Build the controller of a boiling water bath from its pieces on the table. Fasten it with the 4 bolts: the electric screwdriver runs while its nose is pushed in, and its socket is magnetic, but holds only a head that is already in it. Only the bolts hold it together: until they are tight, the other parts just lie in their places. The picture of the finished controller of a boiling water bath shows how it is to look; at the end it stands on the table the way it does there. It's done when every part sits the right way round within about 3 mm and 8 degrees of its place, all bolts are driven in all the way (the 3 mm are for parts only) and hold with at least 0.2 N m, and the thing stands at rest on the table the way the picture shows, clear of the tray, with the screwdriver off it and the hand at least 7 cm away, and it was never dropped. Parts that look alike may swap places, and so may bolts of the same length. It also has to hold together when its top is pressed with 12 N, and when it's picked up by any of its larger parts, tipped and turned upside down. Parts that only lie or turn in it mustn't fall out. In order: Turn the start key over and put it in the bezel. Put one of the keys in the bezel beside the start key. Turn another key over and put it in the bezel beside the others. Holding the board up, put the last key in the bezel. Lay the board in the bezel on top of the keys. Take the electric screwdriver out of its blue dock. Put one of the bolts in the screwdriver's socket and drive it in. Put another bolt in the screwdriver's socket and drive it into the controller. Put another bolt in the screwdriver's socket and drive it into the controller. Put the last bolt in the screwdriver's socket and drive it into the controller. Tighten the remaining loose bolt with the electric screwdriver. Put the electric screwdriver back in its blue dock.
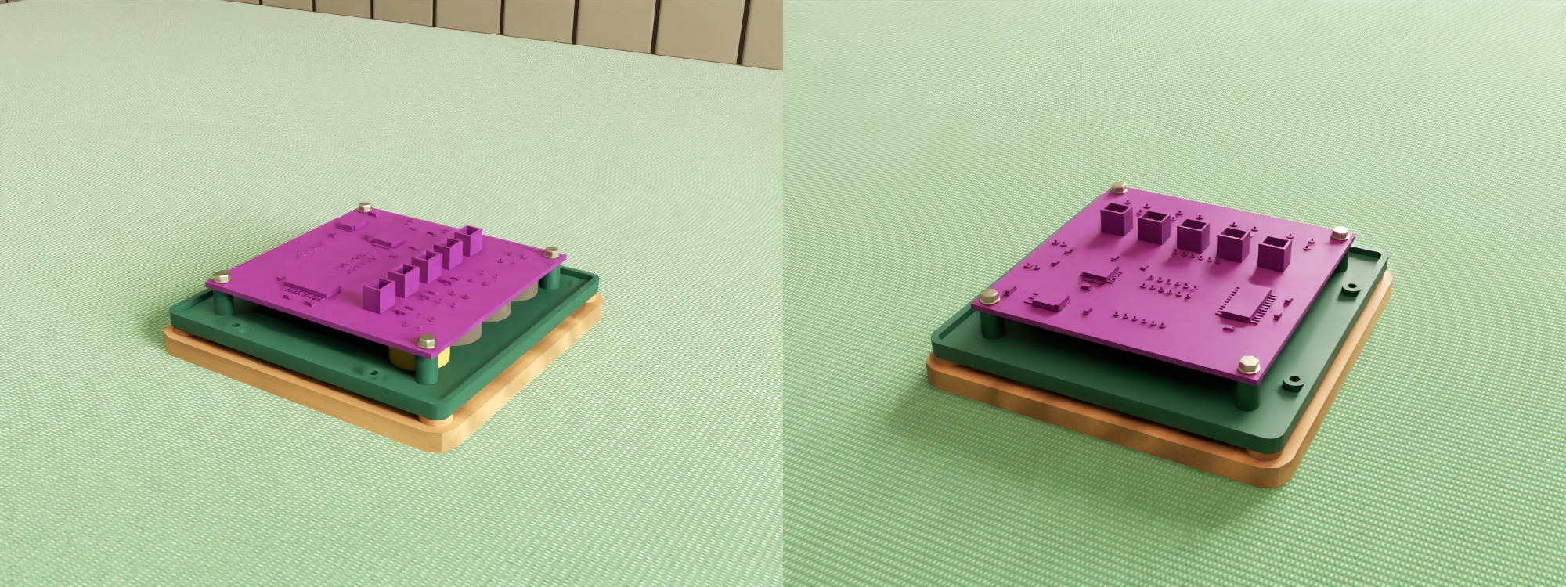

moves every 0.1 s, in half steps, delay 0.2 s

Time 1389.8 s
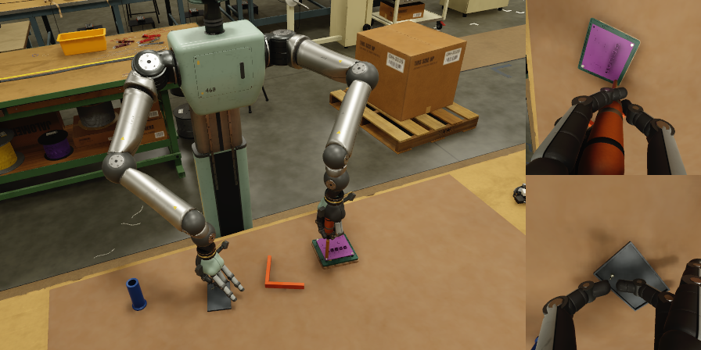C537 R442794492502600500585499448006t500487629i523601630m500511631r477603629e380687519 L540760515495600506553508415022t500518645i523509640m500479648r477506642e567647569

hold
L500498502
L500498500r500500499
L498500500
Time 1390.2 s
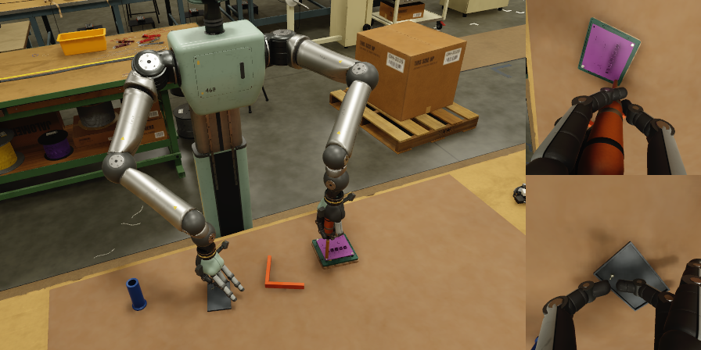C537 R442794492502600500585499448006t500487629i523601630m500511631r477603629e380687519 L540760516495600506553507415022t500518645i523509640m500479648r477506643e567647569

hold
L500498502
L500498502
Lr500500501
L498500502
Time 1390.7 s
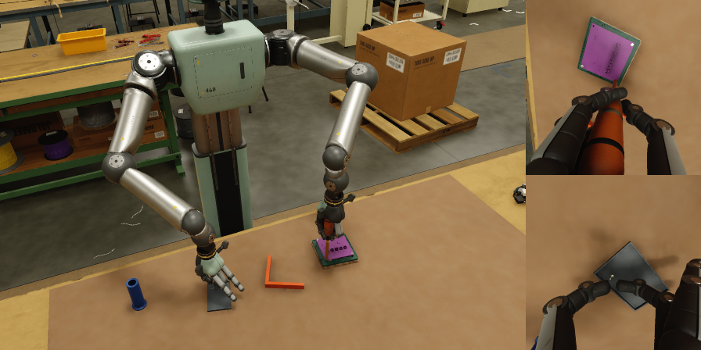C537 R442794492502600500585499448006t500487629i523601630m500511631r477603629e380687519 L540761515495600506553508415022t500518645i523509640m500479648r477506642e567647569

hold
hold
L500496502
hold
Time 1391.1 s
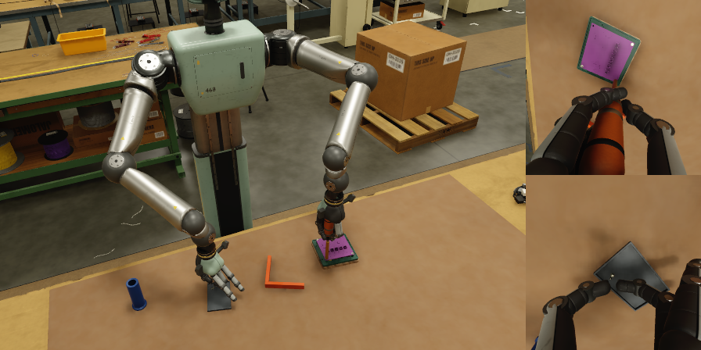C537 R442793492502600500585499448006t500487629i523601630m500511631r477603629e380687519 L540761515495600506553507415022t500518645i523509640m500479648r477506643e567647569

Lr500500499
hold
hold
hold
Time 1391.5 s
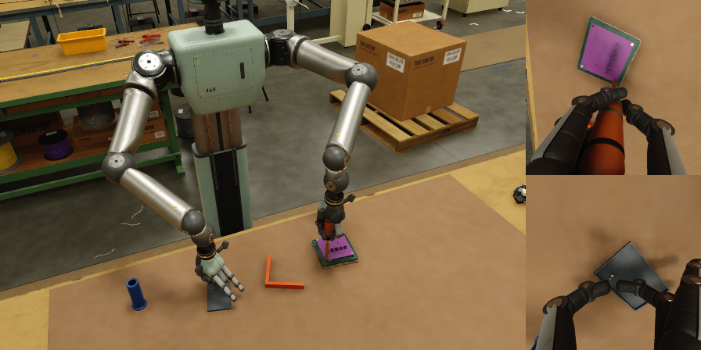C537 R442794492502600500585499448006t500487629i523601630m500511631r477603629e380687519 L540761515495600506553508415022t500518645i523509640m500479648r477506643e567647569

hold
hold
Lr500500501
hold
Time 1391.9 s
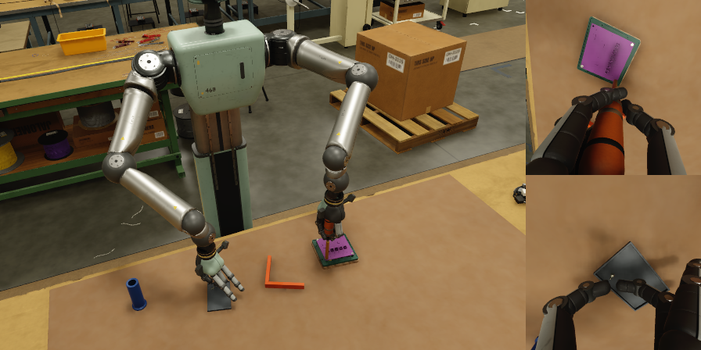C537 R442794492502600500585499448006t500487629i523601630m500511631r477603629e380687519 L540761515495600506553508415022t500518645i523509640m500479648r477506642e567647569

hold
hold
hold
Lr500500499
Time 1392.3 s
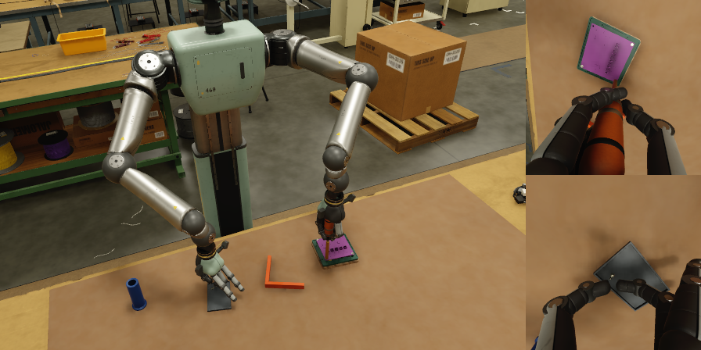C537 R442794492502600500585499448006t500487629i523601630m500511631r477603629e380687519 L540761515495600506553508415022t500518645i523509640m500479648r477506643e567647569

hold
hold
hold
hold
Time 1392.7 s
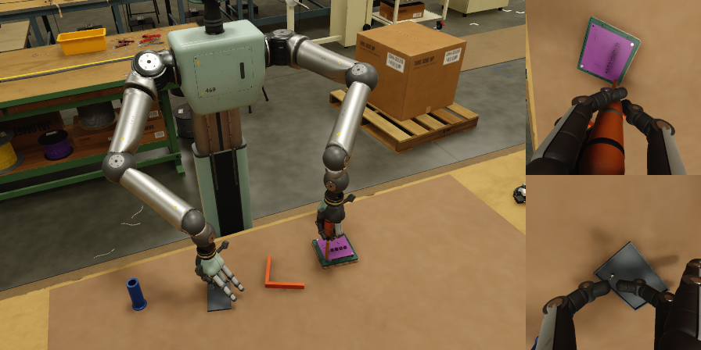C537 R442794492502600500585499448006t500487629i523601630m500511631r477603629e380687519 L540761515495600506553508415022t500518645i523509640m500479648r477506642e567647569

Lr500500501
hold
hold
hold
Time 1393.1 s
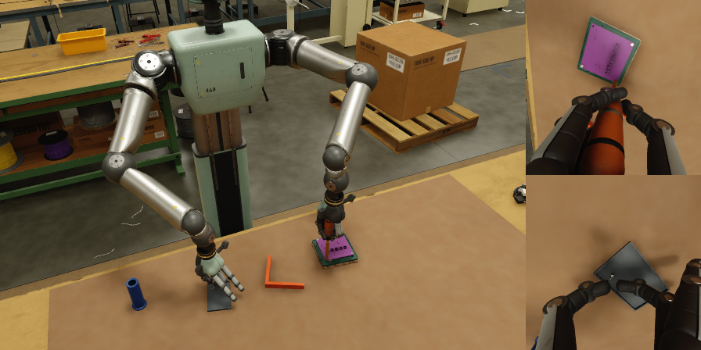C537 R442794492502600500585499448006t500487629i523601630m500511631r477603629e380687519 L540761515495600506553508415022t500518645i523509640m500479648r477506642e567647569

hold
Lr500500499
hold
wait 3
Lr500500501
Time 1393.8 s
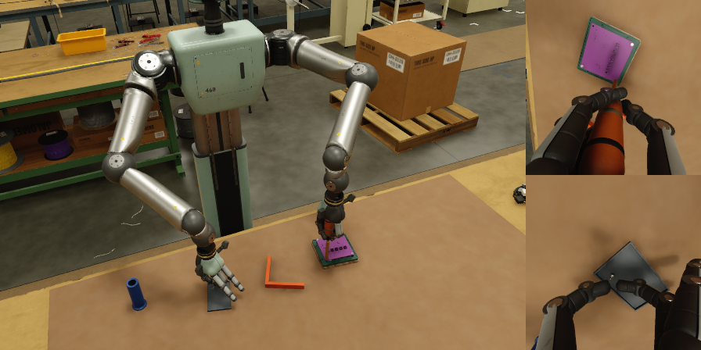C537 R442794492502600500585499448006t500487629i523601630m500511631r477603629e380687519 L540761515495600506553508415022t500518645i523509640m500479648r477506643e567647569

hold
hold
hold
hold
Lr500500499
hold
hold
hold
hold
hold
Lr500500501
hold
hold
hold
hold
Lr500500499
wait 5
Lr500500501
hold
hold
hold
hold
Lr500500499
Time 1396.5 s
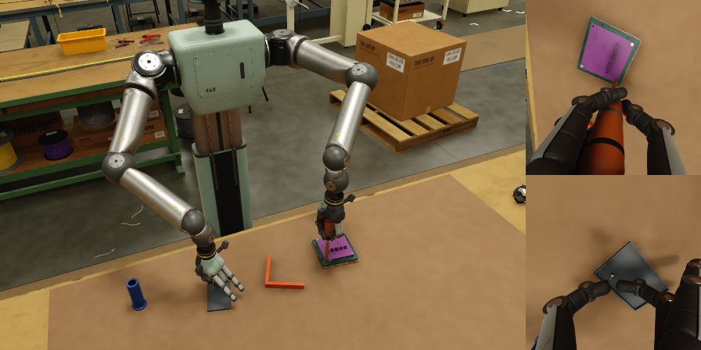C537 R442794492502600500585499448006t500487629i523601630m500511631r477603629e380687519 L540761515495600506553508415022t500518645i523509640m500479648r477506643e567647569

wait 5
Lr500500501
hold
hold
hold
hold
Lr500500499
L500504504
L500510504
L498516504
L498518504r500499501
L500516504
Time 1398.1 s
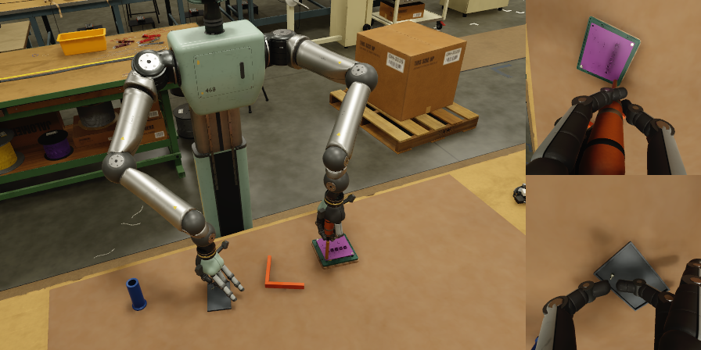C537 R442793492502600500585499448006t500487629i523601630m500511631r477603629e380687519 L540762515495600506553507415021t500518645i523509640m500479648r477506642e567648569

L501516506t500482493
Lr500501500
hold
hold
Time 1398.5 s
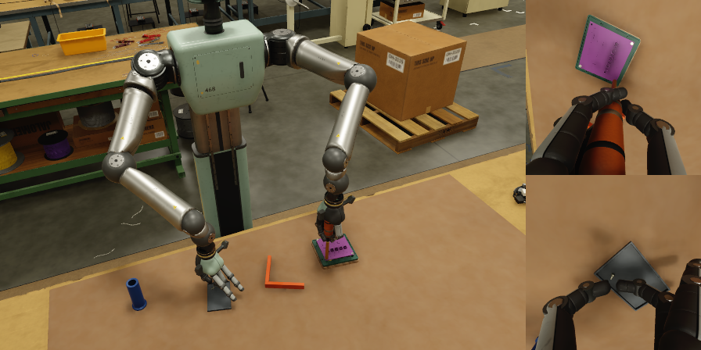C537 R441794492502600500585499448006t500487629i523601630m500511631r477603629e380687519 L540763515495600505553507415021t500518645i523509640m500478647r477505643e566649568

L501514508
hold
hold
L501514506
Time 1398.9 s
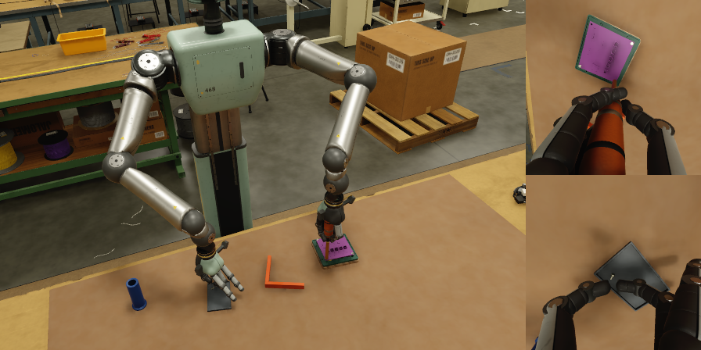C537 R441794492502600500585499448006t500487629i523601630m500511631r477603629e380687519 L540763515495600505553507415021t500518645i523509640m500478647r477506643e566649568

hold
L499514508
hold
L501514508
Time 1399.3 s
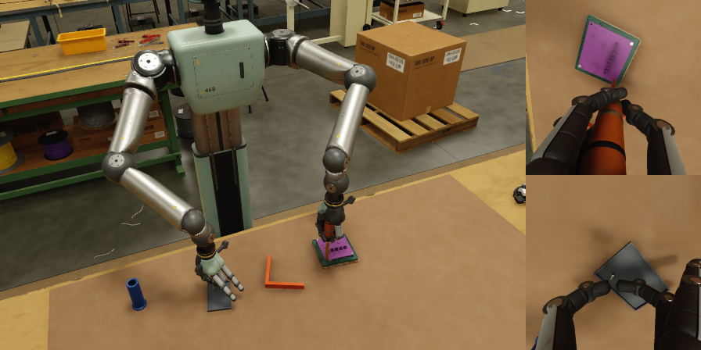C537 R442794492502600500585499448006t500487629i523601630m500511631r477603629e380687519 L540763515495600505553507415021t500518645i523509640m500478647r477506643e566649568

hold
L501514506r500501499
hold
hold
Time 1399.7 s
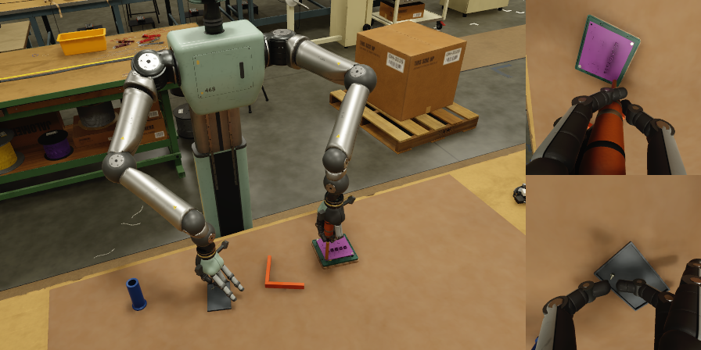C537 R441793492502600500585499448006t500487629i523601630m500511631r477603629e380687519 L540763515495600505553507415021t500518645i523509640m500478647r477506643e566649568

hold
hold
hold
L499514506
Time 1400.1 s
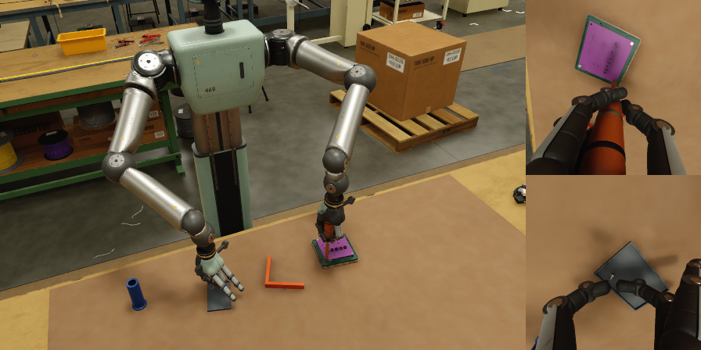C537 R441793492502600500585499448006t500487629i523601630m500511631r477603629e380687519 L540763515495600506553507415021t500518645i523509640m500478647r477506642e566649568

hold
hold
hold
hold
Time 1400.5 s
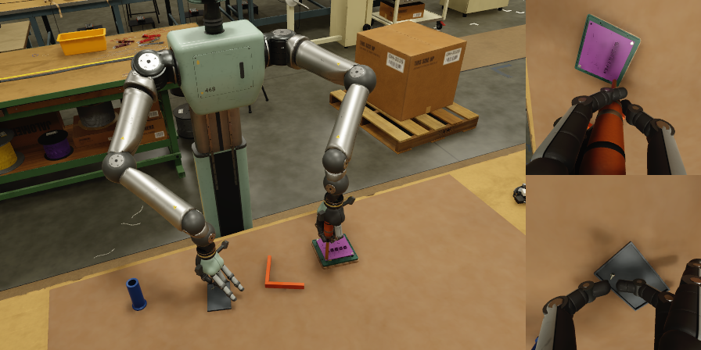C537 R442793492502600500585499448006t500487629i523601630m500511631r477603629e380687519 L540763515495600506553507415021t500518645i523509640m500478647r477506642e566649568

hold
L501514508
hold
hold
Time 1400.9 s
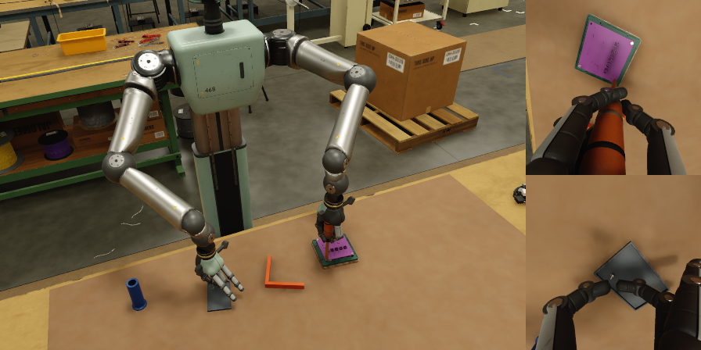C537 R441793492502600500585499448006t500487629i523601630m500511631r477603629e380687519 L540764515495600506553507415021t500518645i523509640m500478647r477506642e566649568

hold
Lm500529488
Lm500531487
L501512506
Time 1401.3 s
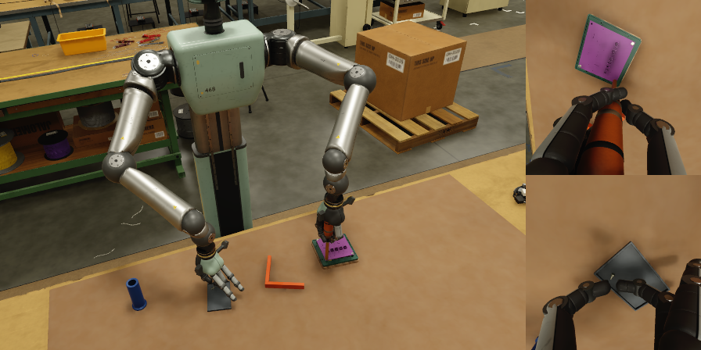C537 R441793492502600500585499448006t500487629i523601630m500511631r477603629e380687519 L540764515495600506553507416022t500518645i523509640m500478647r477507642e566649568

hold
Li500500501
hold
hold
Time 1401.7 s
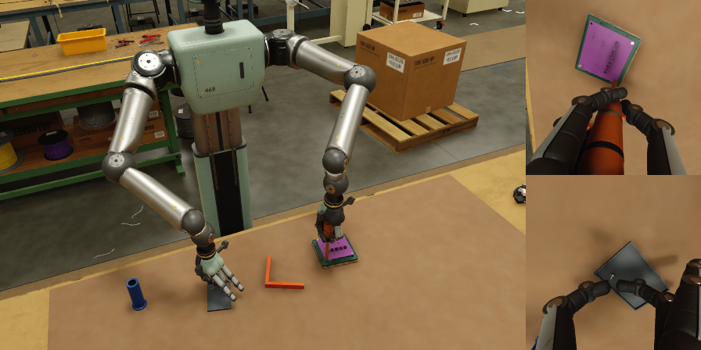C537 R441793492502600500585499448006t500487629i523601630m500511631r477603629e380687519 L540764515495600506553507415022t500518645i523509640m500478647r477507642e566649568

hold
hold
hold
L501506506
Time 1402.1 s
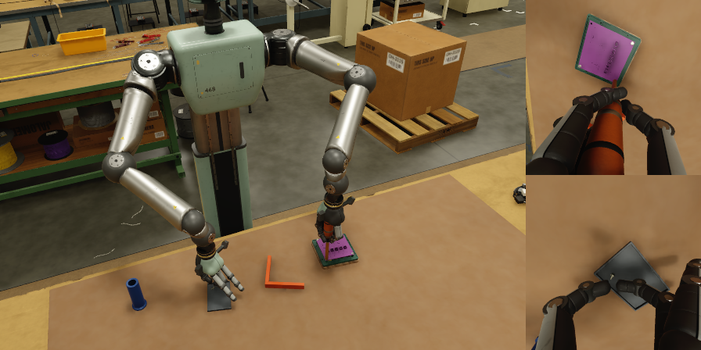C537 R441793492502600500585499448006t500487629i523601630m500511631r477603629e380687519 L540764515495600506553507415022t500518645i523509641m500478647r477507642e566649568

L501500506
L501496506
L500494504
L500496504
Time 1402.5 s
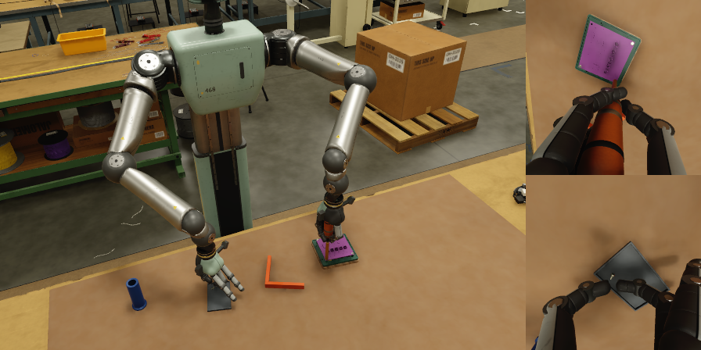C537 R442794492502600500585499448006t500487629i523601630m500511631r477603629e380687519 L540763515495600506553507415022t500518645i523509641m500478647r477507642e566649568

Lr500501499
hold
hold
hold
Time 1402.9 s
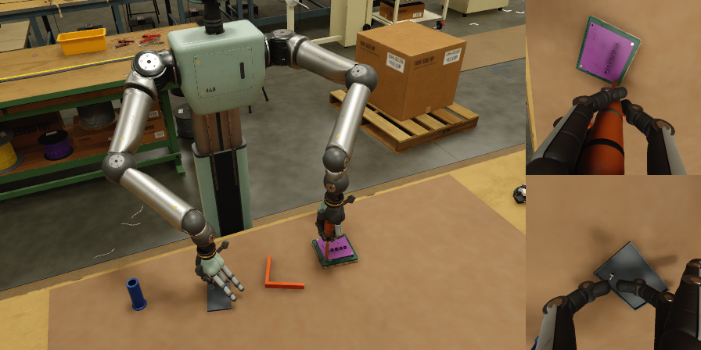C537 R442793492502600500585499448006t500487629i523601630m500511631r477603629e380687519 L540762515495600506553507415022t500518645i523509641m500478647r477507642e566648569

hold
hold
hold
hold
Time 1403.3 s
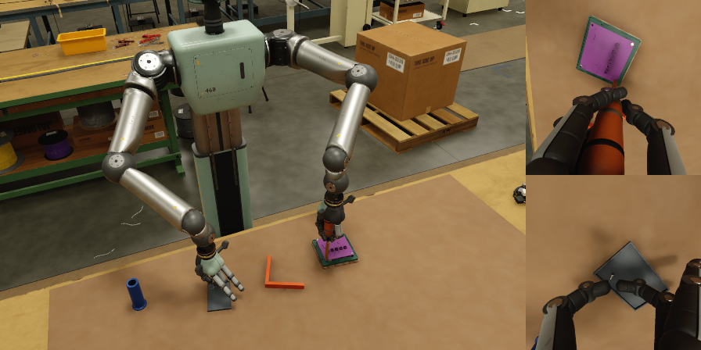C537 R442793492502600500585499448006t500487629i523601630m500511631r477603629e380687519 L540762515495600506553507415022t500518645i523509641m500478647r477508641e566648569

hold
hold
hold
hold
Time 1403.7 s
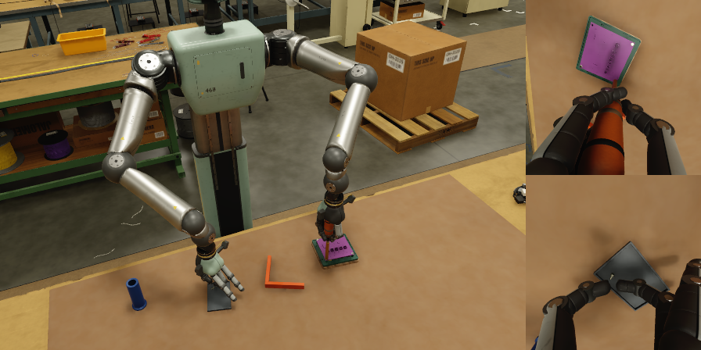C537 R442793492502600500585499448006t500487629i523601630m500511631r477603629e380687519 L540762515495600506553507415022t500518645i523509641m500478647r477508641e566648569

hold
hold
hold
hold
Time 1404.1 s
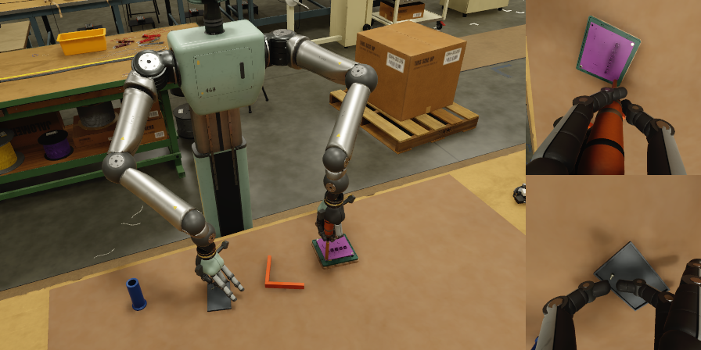C537 R442794492502600500585499448006t500487629i523601630m500511631r477603629e380687519 L540762515495600506553507415022t500518645i523509641m500478647r477508641e566648569

hold
hold
hold
hold
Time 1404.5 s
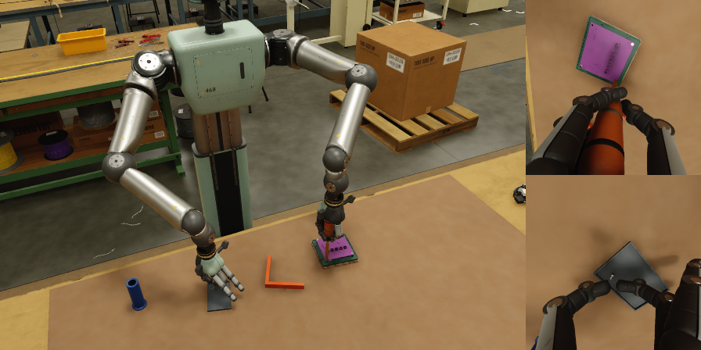C537 R442794492502600500585499448006t500487629i523601630m500511631r477603629e380687519 L540762515495600506553507415022t500518645i523509641m500478647r477508641e566648569

hold
hold
hold
Li500499500
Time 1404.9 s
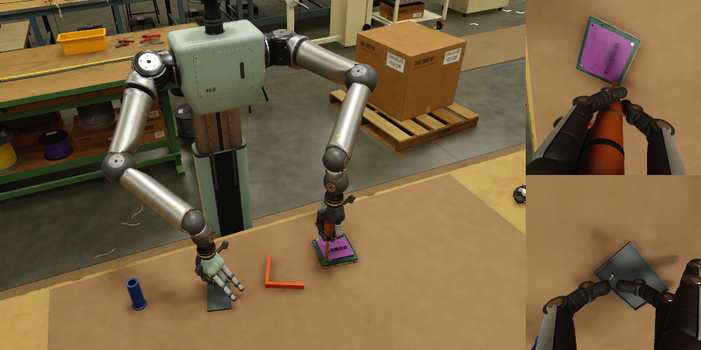C537 R442794492502600500585499448006t500487629i523601630m500511631r477603629e380687519 L540762515495600506553507415022t500518645i523509641m500478647r477508641e566648569

hold
hold
hold
hold
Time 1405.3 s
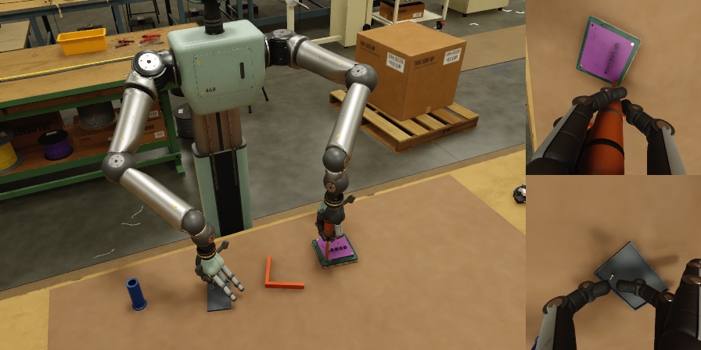C537 R442794492502600500585499448006t500487629i523601630m500511631r477603629e380687519 L540762515495600506553507415022t500518645i523509641m500478647r477508641e566648569

hold
hold
hold
hold
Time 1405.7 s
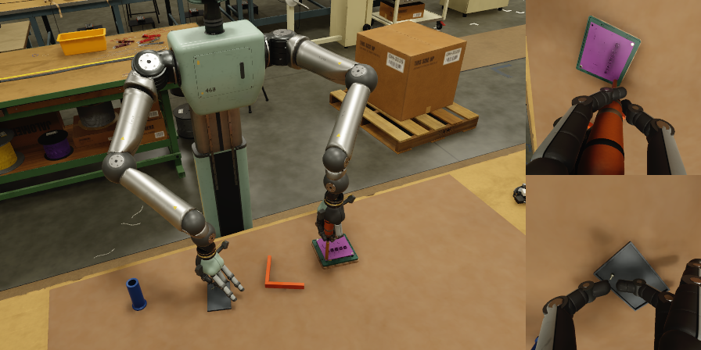C537 R442794492502600500585499448006t500487629i523601630m500511631r477603629e380687519 L540762515495600506553507415022t500518645i523509641m500478647r477508641e566648569

hold
hold
hold
hold
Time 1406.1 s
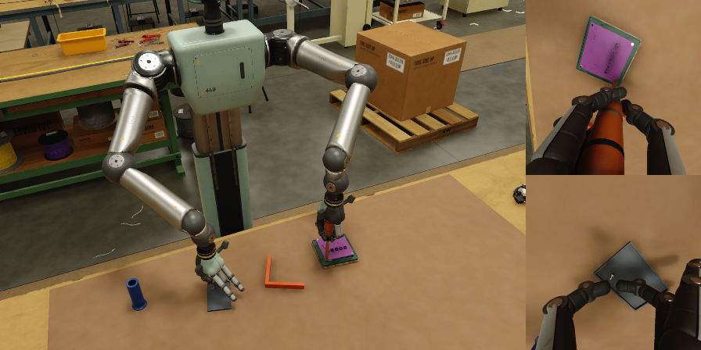C537 R442794492502600500585499448006t500487629i523601630m500511631r477603629e380687519 L540762515495600506553507415022t500518645i523509641m500478647r477508641e566648569

hold
hold
hold
hold
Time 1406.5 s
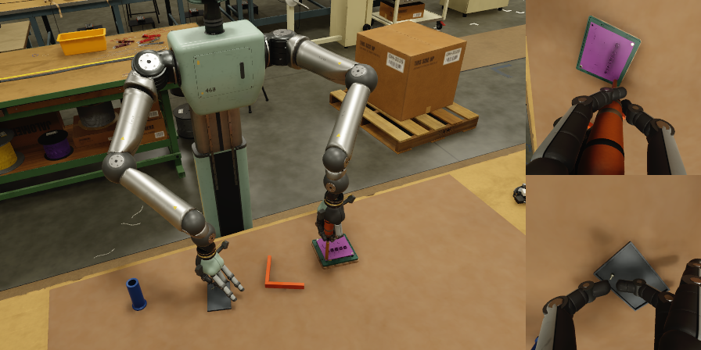C537 R442794492502600500585499448006t500487629i523601630m500511631r477603629e380687519 L540762515495600506553507415022t500518645i523509641m500478647r477508641e566648569

hold
hold
hold
hold
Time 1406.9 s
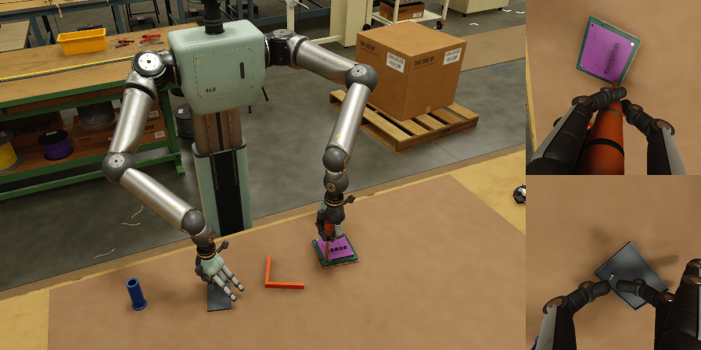C537 R442794492502600500585499448006t500487629i523601630m500511631r477603629e380687519 L540762515495600506553507415022t500518645i523509641m500478647r477508641e566648569

hold
hold
Li500499501
hold
